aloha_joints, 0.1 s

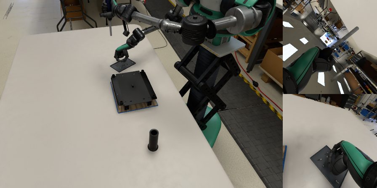R joints -11 32 -7 115 -1 -69 80, 427 -317 32, 20 20 -96, 62 -78 -3, 0, tips 18 41 107, 20 53 108, 6 45 62, -10 43 56, -22 42 51. L joints 90 -2 -92 69 -56 6 49, 538 -319 388, 78 -62 -7, 62 77 13, 0, tips 35 -64 103, 20 -38 68, 5 -37 68, -9 -33 63, -22 -31 61. Torso joints 309. Base. Camera 865 750 819, -36 -64 -68, -88 48 1
[1.562, -0.032, -1.602, 1.213, -0.970, 0.104, 0.847, 0.00, 0.035, -0.064, 0.103, 0.020, -0.038, 0.068, 0.005, -0.037, 0.068, -0.009, -0.033, 0.063, -0.022, -0.031, 0.061, -0.185, 0.565, -0.123, 2.000, -0.009, -1.203, 1.401, 0.00, 0.018, 0.041, 0.107, 0.020, 0.053, 0.108, 0.006, 0.045, 0.062, -0.010, 0.043, 0.056, -0.022, 0.042, 0.051, 0.309, 0.000, 0.000, 0.000]

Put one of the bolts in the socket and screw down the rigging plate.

[1.569, -0.032, -1.608, 1.213, -0.966, 0.104, 0.855, 0.00, 0.035, -0.065, 0.102, 0.020, -0.046, 0.060, 0.005, -0.046, 0.058, -0.009, -0.043, 0.051, -0.022, -0.039, 0.049, -0.204, 0.580, -0.098, 2.032, 0.110, -1.148, 1.356, 0.00, 0.019, 0.046, 0.104, 0.020, 0.048, 0.105, 0.006, 0.045, 0.062, -0.010, 0.043, 0.055, -0.021, 0.041, 0.051, 0.310, 0.000, 0.000, 0.000]
